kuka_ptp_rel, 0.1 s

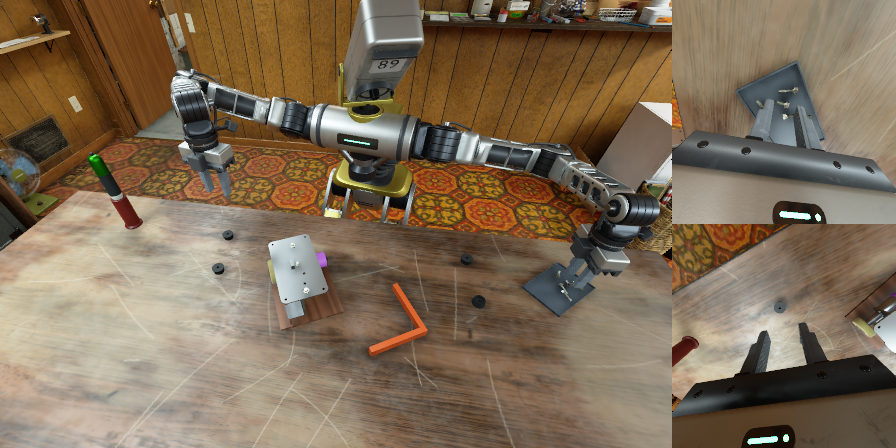R joints 134 60 -111 109 -65 100 46, 380 -280 172, 0 0 -100, 0 100 0, 41. L joints 116 109 -101 96 -97 104 90, 250 592 37, 0 0 -100, 97 23 0, 29. Torso joints 222. Base. Camera 871 215 635, -69 -25 -68, -34 94 -1

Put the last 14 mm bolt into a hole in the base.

L: PTP_REL {A1 -0.30, A2 0.15, A3 -0.46, A4 0.00, A5 -0.04, A6 -0.76, A7 0.17}
